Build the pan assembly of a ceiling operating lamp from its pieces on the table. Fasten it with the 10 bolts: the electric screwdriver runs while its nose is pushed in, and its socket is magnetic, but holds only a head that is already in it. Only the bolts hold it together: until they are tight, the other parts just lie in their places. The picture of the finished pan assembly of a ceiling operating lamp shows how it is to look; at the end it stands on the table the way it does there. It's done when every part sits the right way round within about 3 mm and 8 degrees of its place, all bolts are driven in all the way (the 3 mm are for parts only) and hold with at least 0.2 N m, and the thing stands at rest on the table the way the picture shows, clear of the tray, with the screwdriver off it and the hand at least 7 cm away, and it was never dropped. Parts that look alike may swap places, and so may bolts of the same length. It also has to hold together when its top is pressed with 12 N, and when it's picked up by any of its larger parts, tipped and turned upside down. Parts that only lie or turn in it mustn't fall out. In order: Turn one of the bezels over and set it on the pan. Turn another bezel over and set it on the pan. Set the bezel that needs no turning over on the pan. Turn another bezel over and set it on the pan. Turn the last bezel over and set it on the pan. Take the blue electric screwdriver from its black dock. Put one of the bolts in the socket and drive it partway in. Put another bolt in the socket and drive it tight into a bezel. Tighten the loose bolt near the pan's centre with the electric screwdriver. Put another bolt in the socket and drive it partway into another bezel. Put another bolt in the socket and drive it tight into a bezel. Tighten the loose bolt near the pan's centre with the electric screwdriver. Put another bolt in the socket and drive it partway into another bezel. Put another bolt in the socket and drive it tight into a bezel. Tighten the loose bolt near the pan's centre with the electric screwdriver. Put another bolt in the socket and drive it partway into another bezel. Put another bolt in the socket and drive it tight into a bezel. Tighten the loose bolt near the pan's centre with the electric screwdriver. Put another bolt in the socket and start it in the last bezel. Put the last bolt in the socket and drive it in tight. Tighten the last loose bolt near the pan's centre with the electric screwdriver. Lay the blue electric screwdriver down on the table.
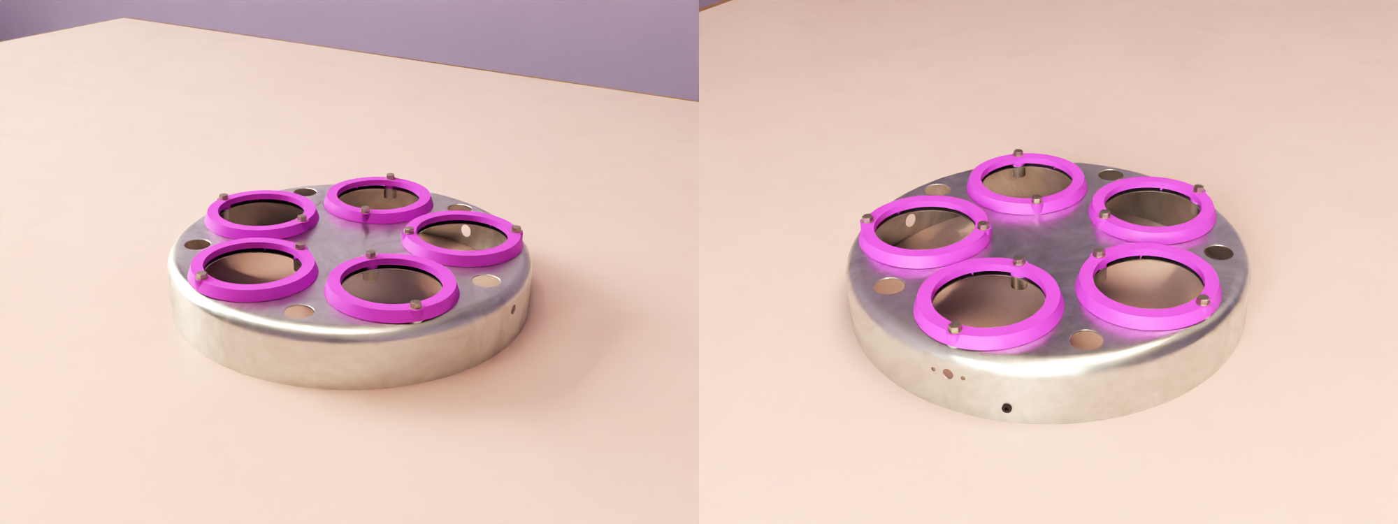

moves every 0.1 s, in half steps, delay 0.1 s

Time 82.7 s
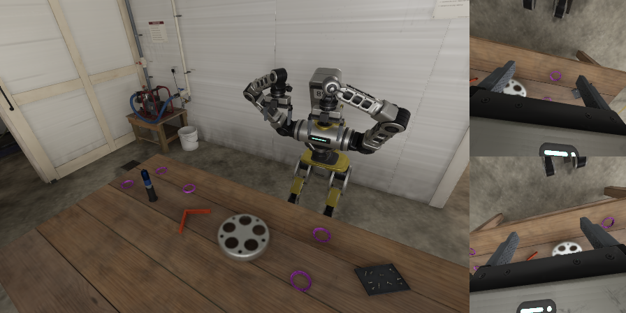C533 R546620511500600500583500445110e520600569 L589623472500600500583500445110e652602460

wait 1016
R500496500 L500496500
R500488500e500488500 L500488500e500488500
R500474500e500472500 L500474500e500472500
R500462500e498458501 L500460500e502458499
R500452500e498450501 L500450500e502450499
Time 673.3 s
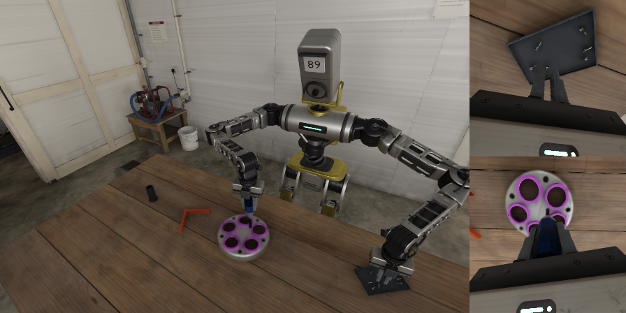C533 R506667417500600500594500467033e474617481 L615705361500600500589500455011e675629397

hold
hold
hold
hold
hold
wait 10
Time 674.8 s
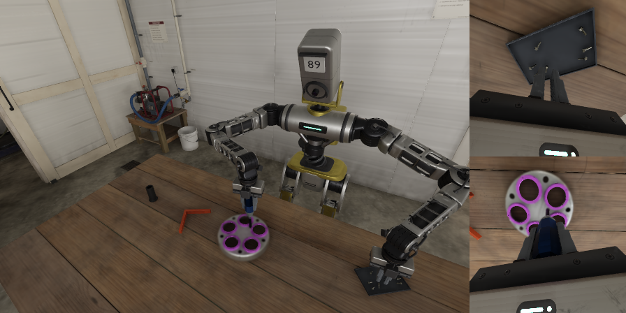C533 R506667417500600500594500467033e474617481 L615705361500600500589500455011e675629397

hold
hold
hold
hold
hold
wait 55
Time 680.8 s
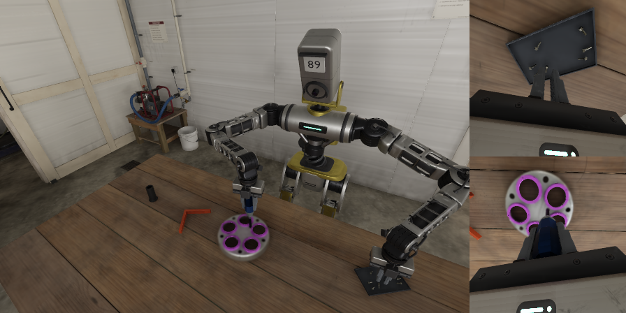C533 R506667417500600500594500467033e474617481 L615705361500600500589500455011e675629397

hold
hold
hold
hold
hold
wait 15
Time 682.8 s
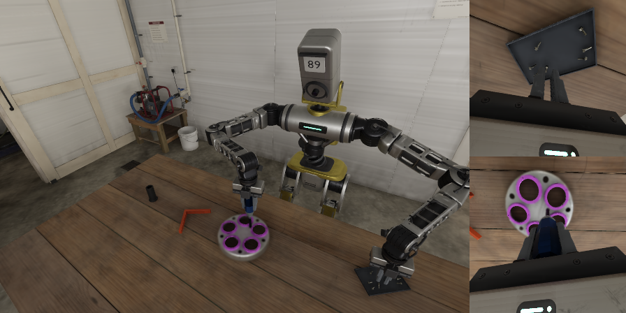C533 R506667417500600500594500467033e474617481 L615705361500600500589500455011e675629397

hold
hold
hold
hold
hold
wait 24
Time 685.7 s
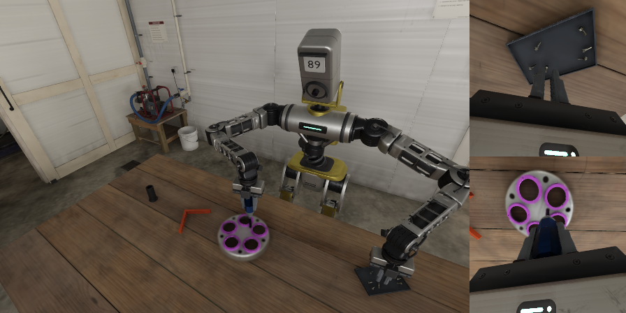C533 R506667417500600500594500467033e474617481 L615705361500600500589500455011e675629397

hold
hold
hold
hold
hold
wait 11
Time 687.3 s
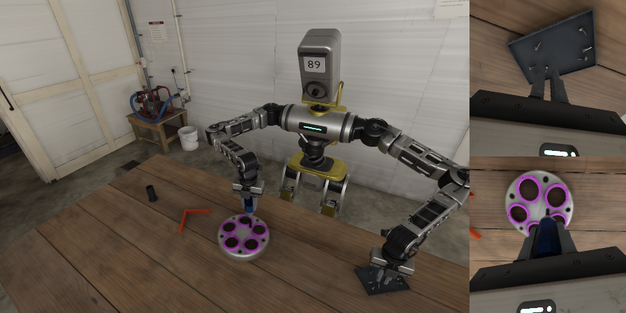C533 R506667417500600500594500467033e474617481 L615705361500600500589500455011e675629397

hold
hold
hold
hold
hold
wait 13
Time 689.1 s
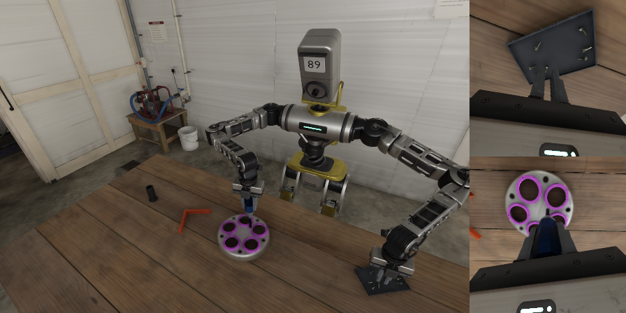C533 R506667417500600500594500467033e474617481 L615705361500600500589500455011e675629397

hold
hold
hold
hold
hold
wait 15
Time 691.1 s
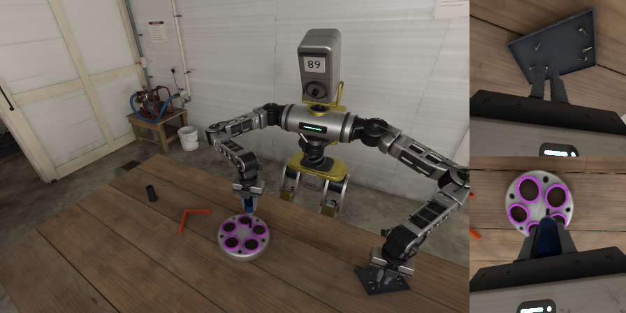C533 R506667417500600500594500467033e474617481 L615705361500600500589500455011e675629397

hold
hold
hold
hold
hold
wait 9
